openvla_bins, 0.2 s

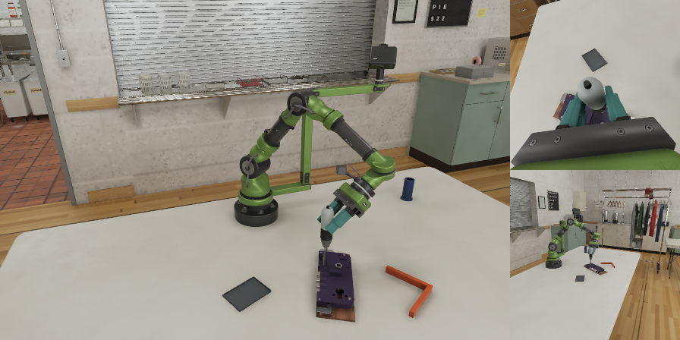R 201 150 1004, -70 71 6, -30 -36 88, 37. Camera 725, -2 -91 -40

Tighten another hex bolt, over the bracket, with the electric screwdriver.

128 126 127 128 128 128 74
